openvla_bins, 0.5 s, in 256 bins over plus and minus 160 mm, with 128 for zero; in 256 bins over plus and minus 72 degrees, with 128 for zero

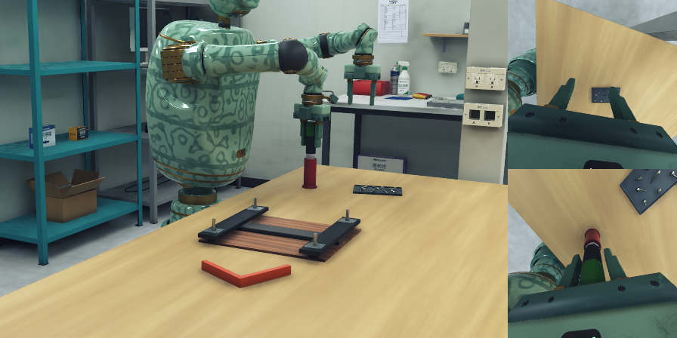R 178 -82 2237, -2 98 19, 73 14 -66, 42. L 353 -223 2364, -2 98 19, 92 9 -39, 62. Base. Camera 502, 2 -98 -20

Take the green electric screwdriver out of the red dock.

128 131 129 128 128 128 98 128 128 128 128 128 128 144 128 128 128
